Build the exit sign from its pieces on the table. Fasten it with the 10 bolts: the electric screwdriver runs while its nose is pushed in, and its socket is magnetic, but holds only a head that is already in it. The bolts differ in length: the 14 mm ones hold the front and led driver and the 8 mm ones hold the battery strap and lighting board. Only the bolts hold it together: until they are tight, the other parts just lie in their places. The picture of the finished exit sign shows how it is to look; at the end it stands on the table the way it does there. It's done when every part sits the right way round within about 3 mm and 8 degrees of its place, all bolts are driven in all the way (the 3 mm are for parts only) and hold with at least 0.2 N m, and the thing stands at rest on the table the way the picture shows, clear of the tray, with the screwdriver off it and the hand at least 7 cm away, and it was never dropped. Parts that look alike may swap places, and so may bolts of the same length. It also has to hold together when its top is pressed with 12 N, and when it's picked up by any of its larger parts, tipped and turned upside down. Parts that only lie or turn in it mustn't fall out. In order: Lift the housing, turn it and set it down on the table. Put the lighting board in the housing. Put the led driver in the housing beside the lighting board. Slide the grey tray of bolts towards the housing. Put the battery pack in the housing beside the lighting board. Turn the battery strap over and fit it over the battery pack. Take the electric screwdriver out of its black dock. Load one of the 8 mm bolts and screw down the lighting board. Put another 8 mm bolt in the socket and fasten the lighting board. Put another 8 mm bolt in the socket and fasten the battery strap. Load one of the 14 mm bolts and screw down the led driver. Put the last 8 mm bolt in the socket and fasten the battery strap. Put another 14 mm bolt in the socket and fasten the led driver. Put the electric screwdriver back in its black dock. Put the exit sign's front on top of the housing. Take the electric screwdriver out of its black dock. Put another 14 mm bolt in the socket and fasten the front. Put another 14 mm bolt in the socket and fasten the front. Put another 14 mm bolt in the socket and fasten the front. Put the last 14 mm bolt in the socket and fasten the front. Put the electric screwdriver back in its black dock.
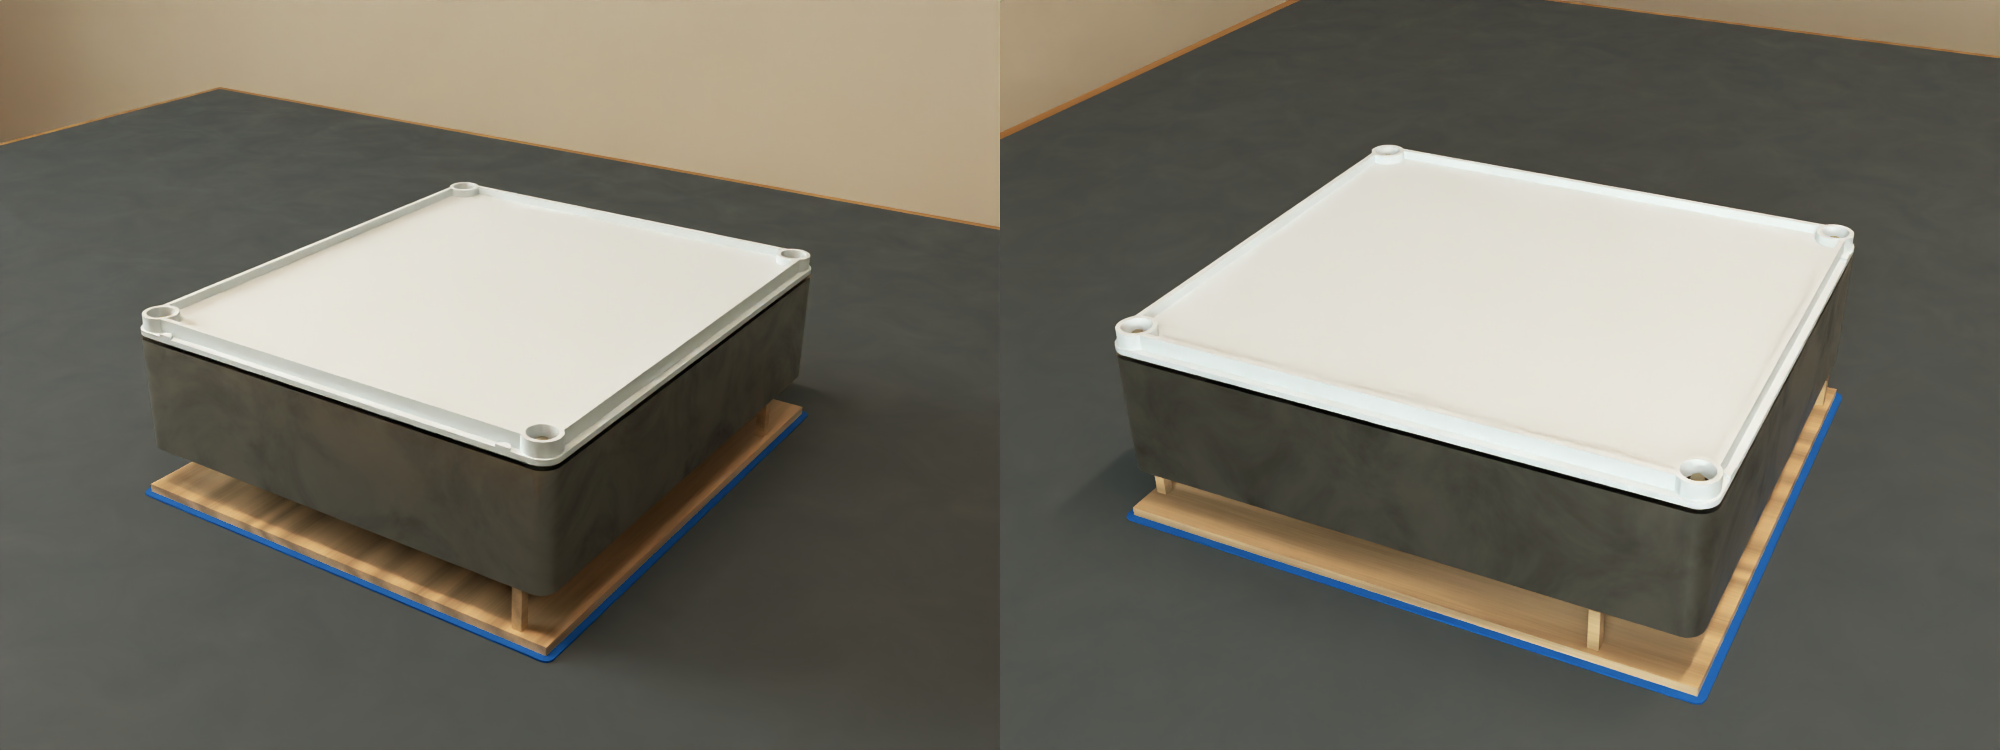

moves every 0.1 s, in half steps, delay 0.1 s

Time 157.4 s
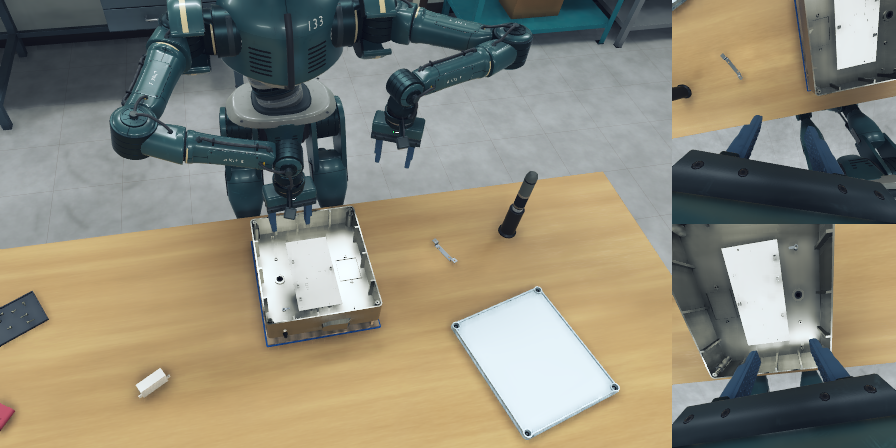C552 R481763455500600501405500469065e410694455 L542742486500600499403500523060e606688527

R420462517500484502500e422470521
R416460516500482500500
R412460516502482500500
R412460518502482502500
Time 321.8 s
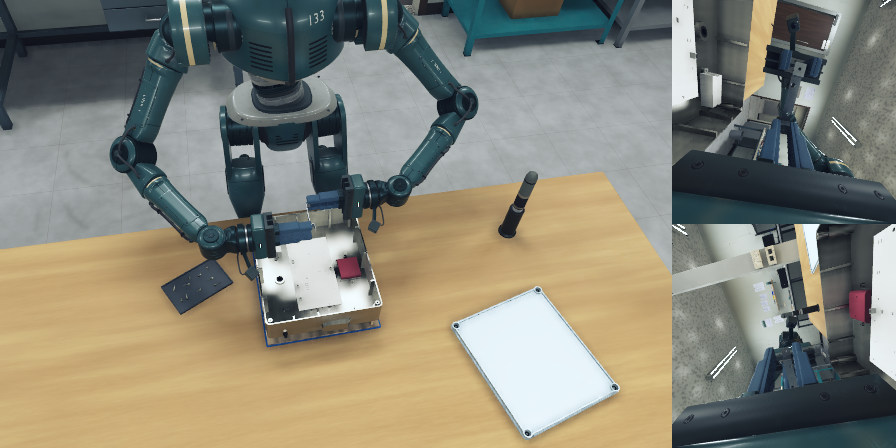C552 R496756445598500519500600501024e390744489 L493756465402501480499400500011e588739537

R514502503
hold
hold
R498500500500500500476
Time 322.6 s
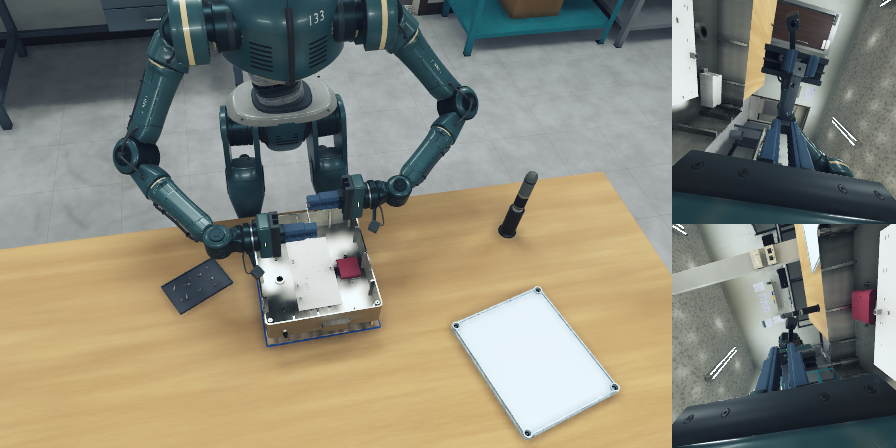C552 R499757446598500519499600501012e392744488 L493756465402501480499400500011e588739537

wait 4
L500500500500500500515
L500500500500500500512
hold
hold
hold
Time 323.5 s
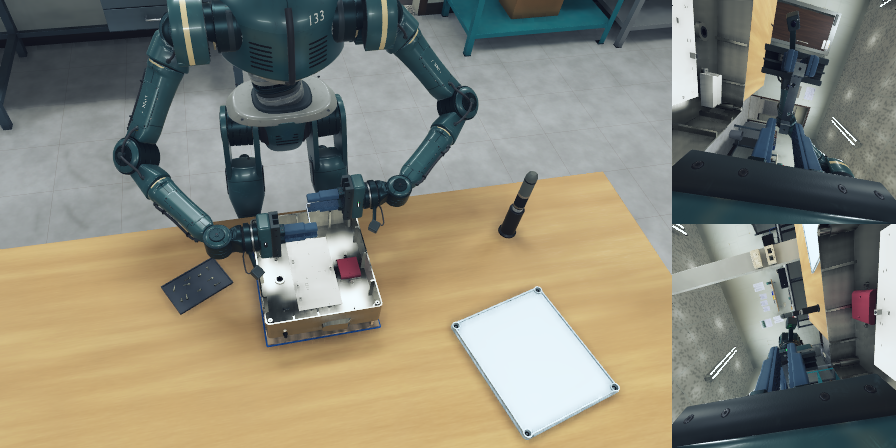C552 R499757446598500519499600501012e392745488 L493756465402501480499400500024e588739537

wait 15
R492500497 L508502501e497506508
R472498493498500502500 L524502504
R463496492490498503500e472484497 L545502510500500500504e509498531
R468494497479496506500 L569498516500500498500e518490542
R484490499471496507500 L578498521499502490506
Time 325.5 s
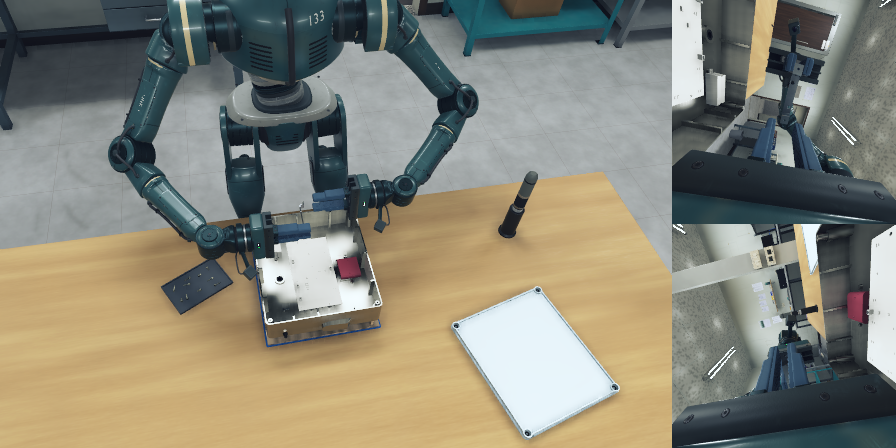C552 R494756445598502520498600498012e389743488 L498756466402501480499400500028e589739540

R500488502465496509500 L570494521498502478500e541456532
R510488505463496509500 L554492519499502470509
R512490505465496509500 L539492518499502466500
R512490505465494509500 L531494515497504464508
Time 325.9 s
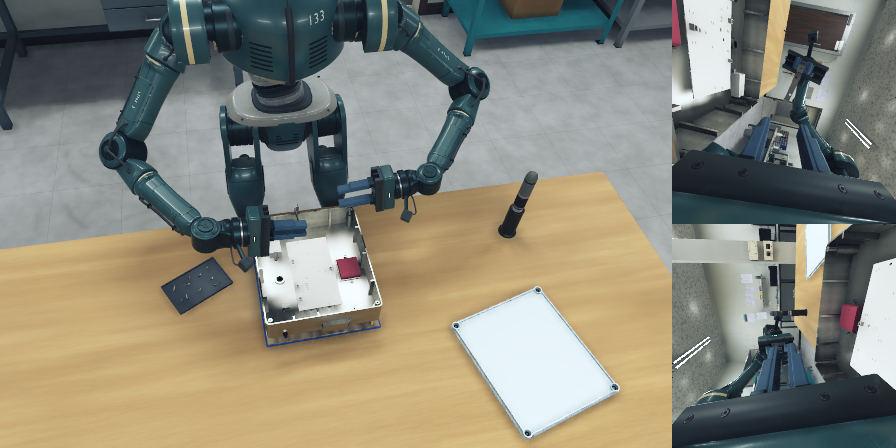C552 R493754445597513521493596474012e386739486 L512755470403514481485401501042e597731548

R511492507465494511500 L529494513497504464500
R512494505465492511500 L531492513497504464506
R512494505465492509500 L531490515498504462500
R511496507465490509500 L531492515500506462503
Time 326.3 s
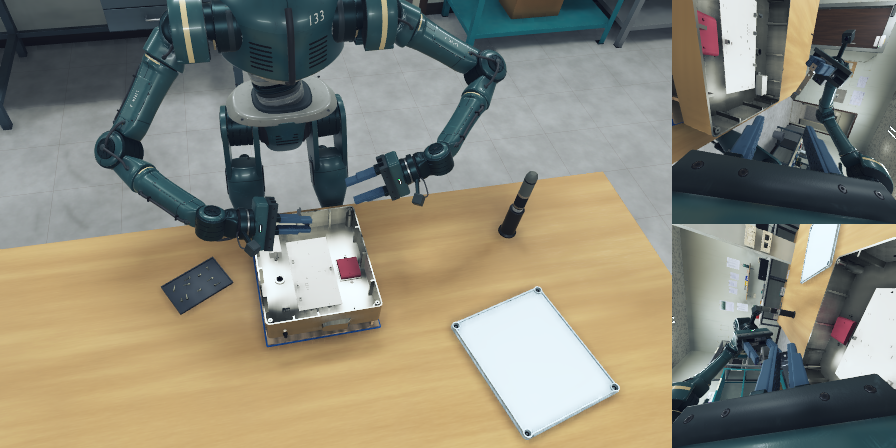C552 R495752446595525520488585450012e385736483 L519754473410539482460409503056e604719548

R510500505465490511500e500480480 L531490515499506464500
R510502505465488511500 L531490515499506464500
R512502505467488511500 L533490515499506464500
R512504505467486509500 L533490517501506464500
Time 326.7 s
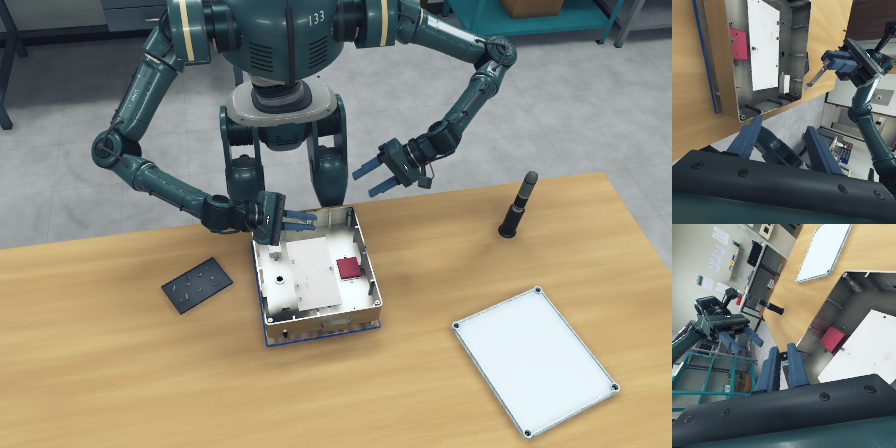C552 R498752447591537519487569428012e385733479 L526751476423562485436423506059e607710548

R512504505467486509500 L533490517501508464500
R511504507469484511500 L533490515501508464500
R512502505469484511500 L535490513501508464500
R510504505469484511500 L535488513501508464500
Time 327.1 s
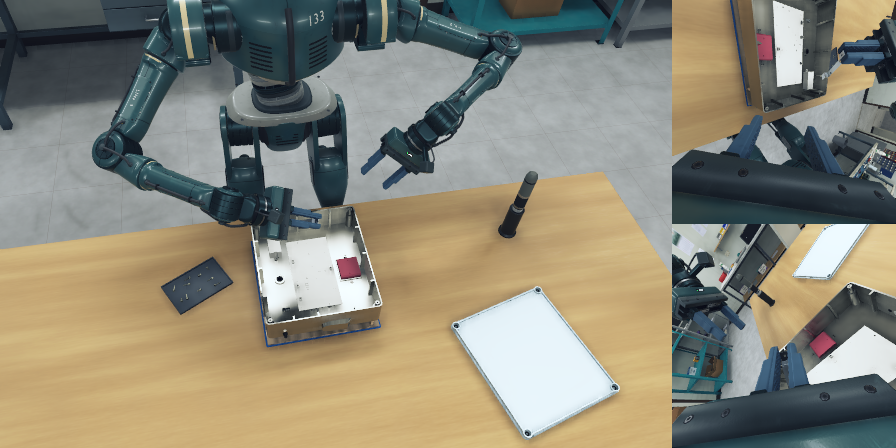C552 R500752448586548518491548413012e388730476 L533749480442580489419442509059e608705547

R510502505469482509500 L535486513503510464500
R510502505469480511500 L535486515503510464500
R510504505471480511500 L535488515503510464500
R512504505471480511500 L535486517505510464500
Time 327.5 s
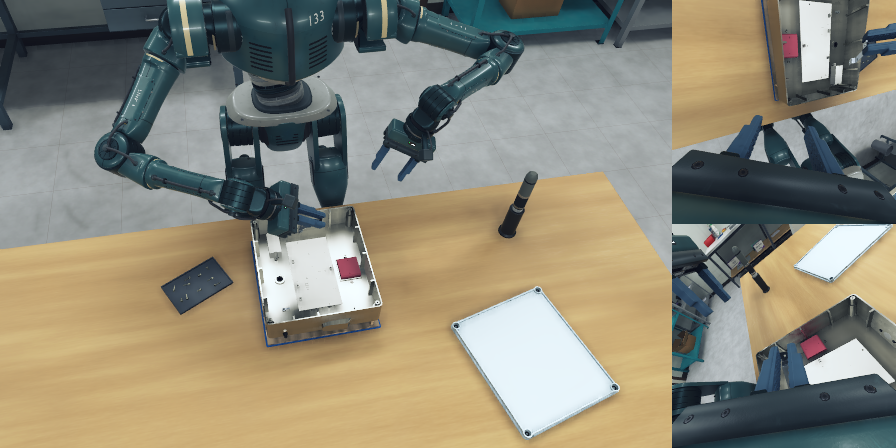C552 R503753449579559517501527404012e391727472 L540746482464593493407465514059e608703544

R510504505471478511500e518480480 L535486517505510464500
R510502505471478511500 L533486515505508468500
R510502505473478512500 L527488513505506472500
R512504505475476512500 L519490510504506478500
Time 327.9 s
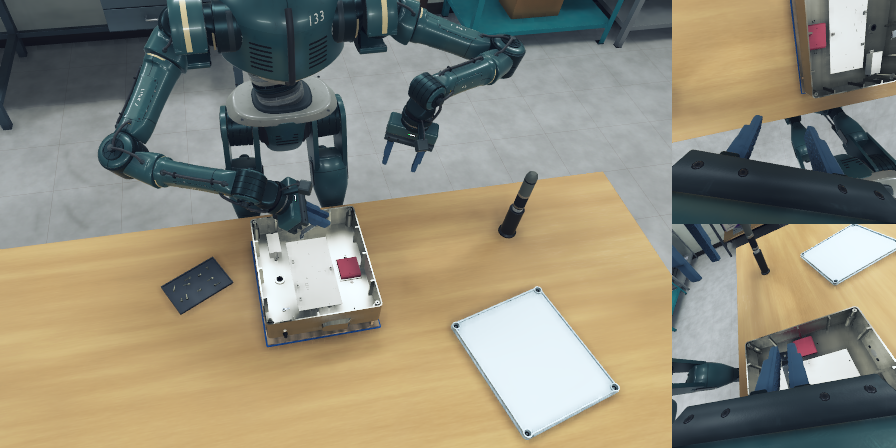C552 R505753450571569515515506401012e395723468 L547743486488599497403489520059e608703538

R512504503475476512500 L512494505501504486500e499492488
R510504503475476512500 L508496503501502492500
R510502505477474512500
R508502505477472512500
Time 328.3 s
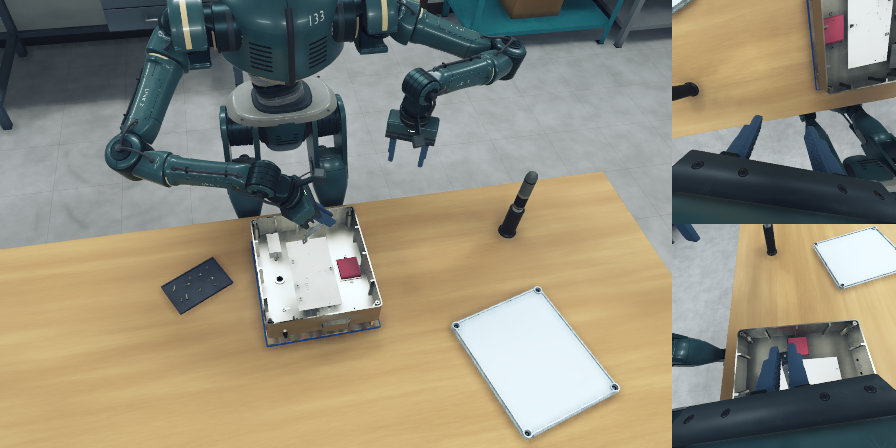C552 R507754451563577513532490406012e400720464 L550742487500600499403500522059e607701536

R508502505477472512500
R508502505479472512500
R509502507479472512500
R510502505481472512500
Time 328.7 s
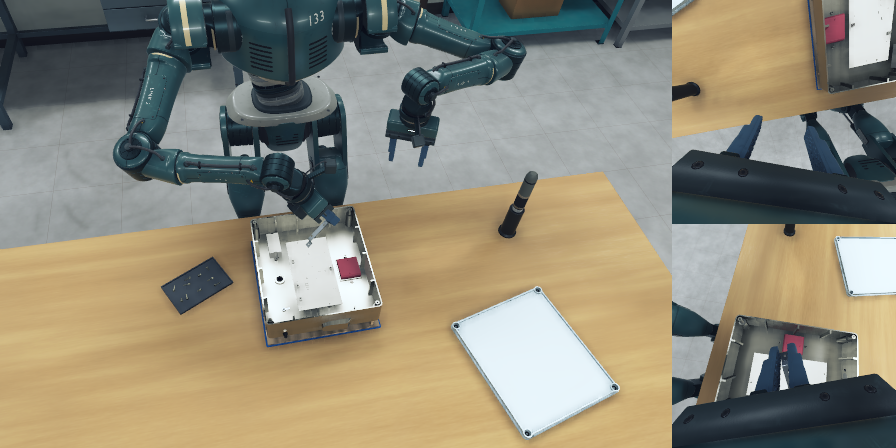C552 R509754453553584512552479417012e406717461 L550742487500600499403500522059e607701535

R510504505481472512500
R510502505483470512500
R510502505483470512500
R508502505483470514500
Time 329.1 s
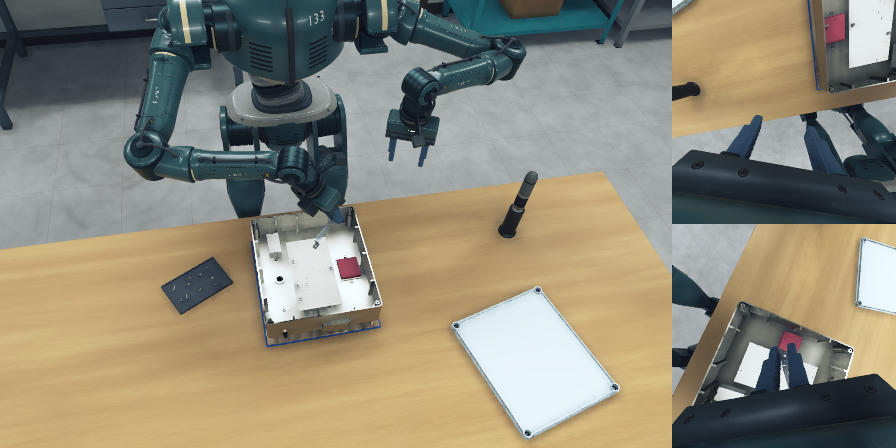C552 R511755454543590510570474434012e413713459 L550742487500600499403500522059e607701535

R510504505485468515500
R510506505487468513500
R510510505487468513500
R508514505487468515500
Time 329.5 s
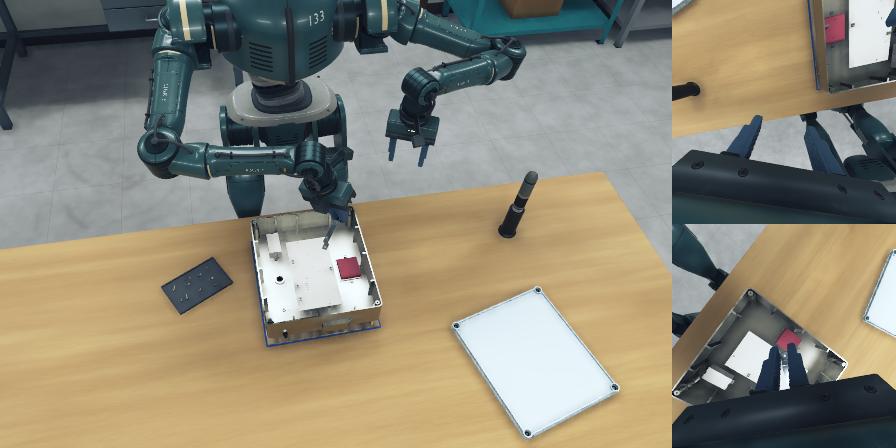C552 R513756455532594508584475452012e421709457 L550742487500600499403500522059e607701535

R508516503489468515500
R508520503489468513500e536484499
R508526503491468513500
R508530503491466515500
